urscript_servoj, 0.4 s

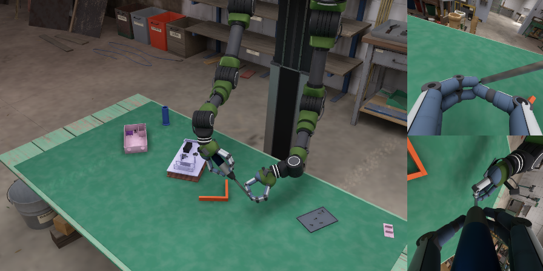R joints -24 37 54 8 -75 -91, 634 155 212, -12 76 -64, -45 54 72, 26, tips 0 -22 144, 12 22 146, -12 21 146. L joints 21 0 73 82 -60 15, 614 271 111, 88 -2 -47, 6 -99 16, 0, tips 0 4 128, 12 -4 130, -12 -4 130. Torso joints 735. Base. Camera 1633 964 1231, -61 -57 -55, -68 73 -1
servoj([-0.4194, 0.6441, 0.9442, 0.1394, -1.3106, -1.5895]) # right
rq_move(203) # right
set_thumb([0.000, -0.022, 0.144]) # right
set_index([0.012, 0.022, 0.146]) # right
set_middle([-0.012, 0.021, 0.146]) # right
servoj([0.3580, -0.0063, 1.2818, 1.4361, -1.0460, 0.2549]) # left
rq_move(255) # left
set_thumb([0.000, 0.004, 0.128]) # left
set_index([0.012, -0.004, 0.130]) # left
set_middle([-0.012, -0.004, 0.130]) # left
set_torso([0.735])
set_base([0.000, 0.000, 0.0000])

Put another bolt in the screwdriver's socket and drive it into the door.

servoj([-0.4189, 0.6429, 0.9497, 0.1379, -1.3150, -1.5892]) # right
rq_move(233) # right
set_thumb([0.000, -0.001, 0.135]) # right
set_index([0.012, 0.006, 0.140]) # right
set_middle([-0.012, 0.008, 0.143]) # right
servoj([0.3580, -0.0057, 1.2807, 1.4372, -1.0463, 0.2538]) # left
rq_move(239) # left
set_thumb([0.000, 0.013, 0.129]) # left
set_index([0.012, -0.012, 0.130]) # left
set_middle([-0.012, -0.011, 0.130]) # left
set_base([0.000, 0.000, -0.0001])
